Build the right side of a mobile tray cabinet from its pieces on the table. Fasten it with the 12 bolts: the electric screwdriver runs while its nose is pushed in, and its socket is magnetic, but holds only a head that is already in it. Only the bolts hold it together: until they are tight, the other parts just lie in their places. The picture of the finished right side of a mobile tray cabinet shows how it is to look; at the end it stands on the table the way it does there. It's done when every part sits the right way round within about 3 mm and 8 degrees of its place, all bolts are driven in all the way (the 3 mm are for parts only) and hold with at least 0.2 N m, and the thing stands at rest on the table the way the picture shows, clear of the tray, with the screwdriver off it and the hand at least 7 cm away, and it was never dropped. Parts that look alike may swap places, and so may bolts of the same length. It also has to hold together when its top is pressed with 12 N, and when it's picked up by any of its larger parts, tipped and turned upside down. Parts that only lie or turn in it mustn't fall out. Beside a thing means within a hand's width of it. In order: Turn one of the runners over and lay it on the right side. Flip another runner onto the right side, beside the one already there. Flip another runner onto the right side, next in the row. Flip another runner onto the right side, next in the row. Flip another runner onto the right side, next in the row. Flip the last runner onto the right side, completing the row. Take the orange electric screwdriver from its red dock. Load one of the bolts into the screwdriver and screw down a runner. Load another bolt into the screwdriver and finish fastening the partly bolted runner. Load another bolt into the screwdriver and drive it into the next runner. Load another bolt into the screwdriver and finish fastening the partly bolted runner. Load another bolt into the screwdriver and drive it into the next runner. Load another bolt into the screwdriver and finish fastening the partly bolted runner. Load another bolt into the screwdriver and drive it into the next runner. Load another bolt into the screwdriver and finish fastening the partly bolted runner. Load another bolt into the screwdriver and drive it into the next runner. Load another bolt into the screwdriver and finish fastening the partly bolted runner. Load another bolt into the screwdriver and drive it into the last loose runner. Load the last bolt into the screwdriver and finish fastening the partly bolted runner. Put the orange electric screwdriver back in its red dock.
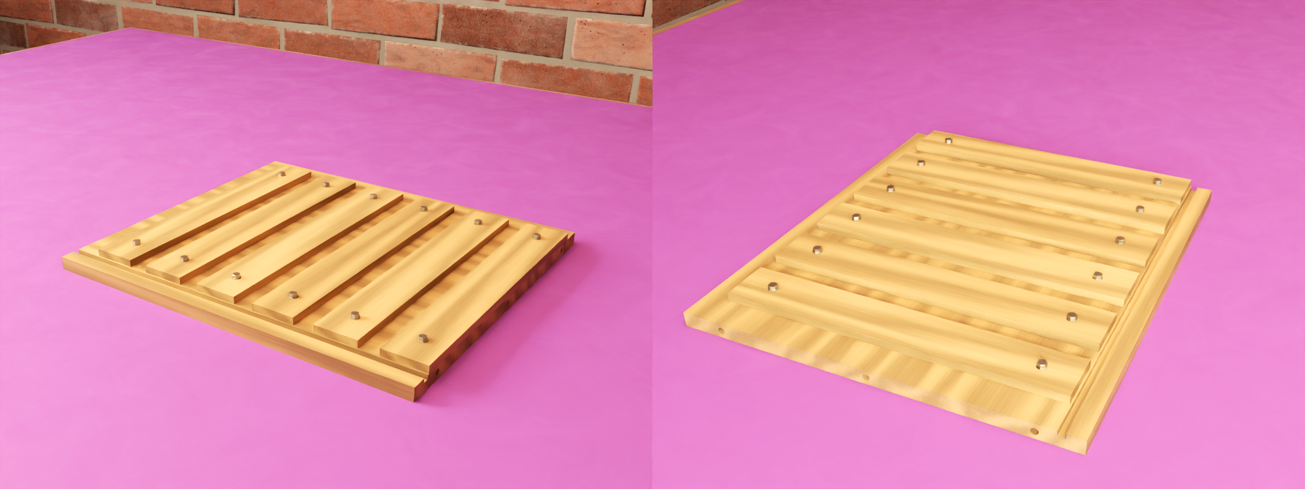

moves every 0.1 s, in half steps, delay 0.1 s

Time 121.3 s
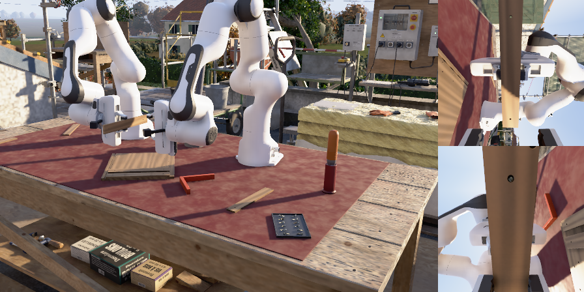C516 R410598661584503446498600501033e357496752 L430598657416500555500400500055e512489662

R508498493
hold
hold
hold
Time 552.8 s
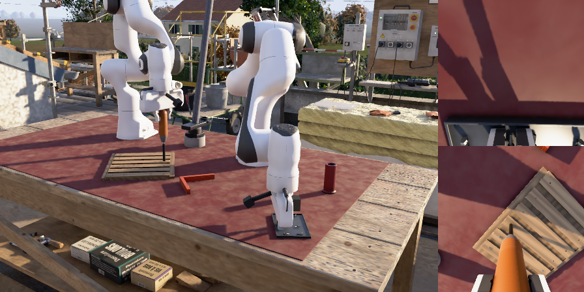C516 R442598677503600497431500427034e396484767 L542645537500600500500500600010e541515623

hold
R498508501
hold
hold
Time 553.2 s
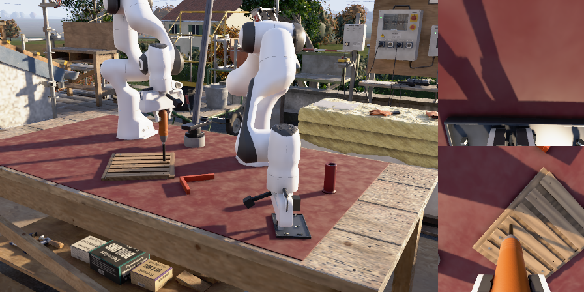C516 R442598677503600497432500427034e396484767 L542645537500600500500500600010e541515623

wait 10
L500500500500500500490
R498502501497496499500
R498494501497490499500
R500474500498488501500
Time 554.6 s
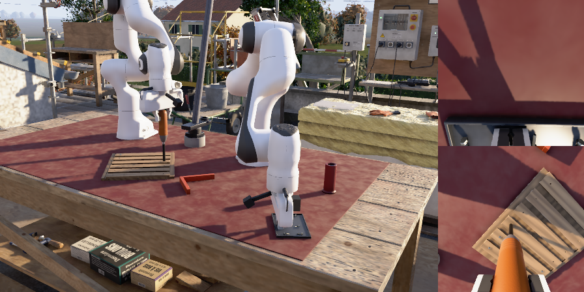C516 R442597677504600497433500426034e396484768 L542645537500600500500500600002e541515623

R499454498498488501500
R501456497500490500500
R500478500
hold
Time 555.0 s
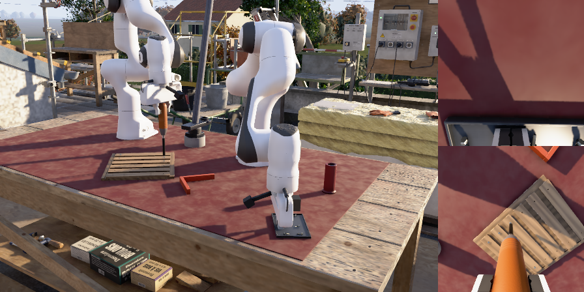C516 R442591677504600497439500420034e396482772 L542645537500600500500500600002e541515623

R500498500
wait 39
R499498498
R501494493 L500496500
R501488486500502500500 L500492500
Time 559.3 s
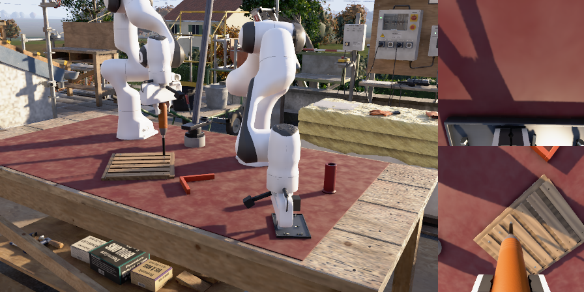C516 R442591677504600497439500421034e396482772 L542645537500600500500500600002e541515623

R502482476 L498484501500498500500
R504474466500502500500 L496478505
R506464453500504500500 L491472508504494503500
R509454438 L484472516507488505500
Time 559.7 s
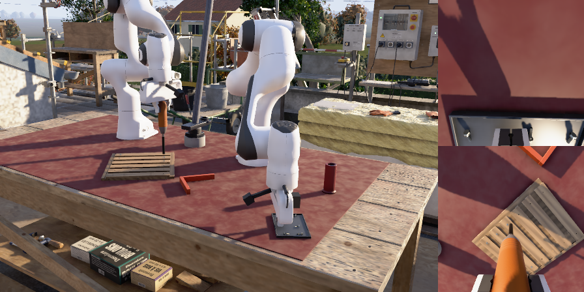C516 R443587672504600497438500421034e396483770 L542642537500600500499500600002e541513624

R509450426500504500500 L473472529511478508500
R511444421499506498500 L460472539515470510500
R511444421497506499500 L447474553520464512500
R510446423498506501500 L439478564526456513500
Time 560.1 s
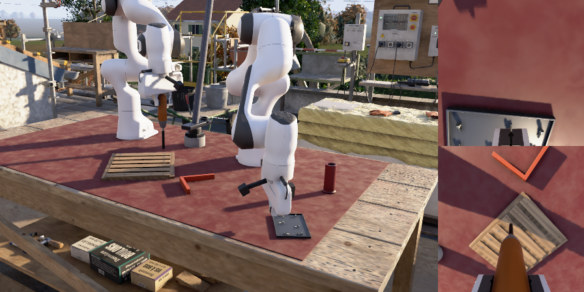C516 R444577657504600498436501424034e395486761 L536636543494600506484493598002e540508629

R511452425e494526444 L431480569528452514500
R510454428499504498500 L429482570531450515500
R508462436499506498500 L431484569533452514500
R507470448 L433484568535454510500
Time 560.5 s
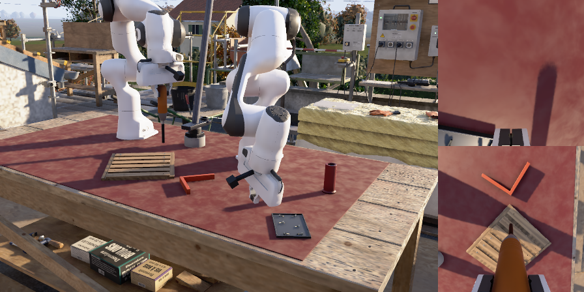C516 R447567641503600497433500426034e395491750 L522631557480596521453472584002e538502634

R507484464 L433484568536456507500
R505490476497502499500 L432484570540456505500
R503498489 L431484573542456506500
R500502496 L427484573544456505500
